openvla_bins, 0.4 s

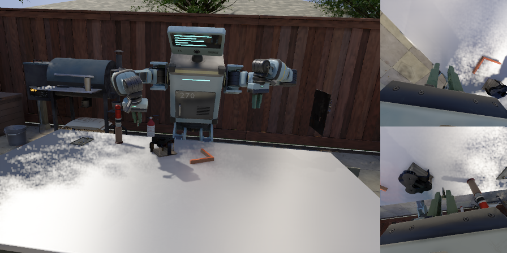R -262 -32 1257, -3 74 67, -100 -4 0, 13. L 352 -109 1342, -4 96 28, -86 11 -49, 22. Base. Camera 522, 5 -96 -28

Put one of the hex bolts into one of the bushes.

128 128 128 128 128 128 0 128 128 128 128 128 128 50 125 177 128
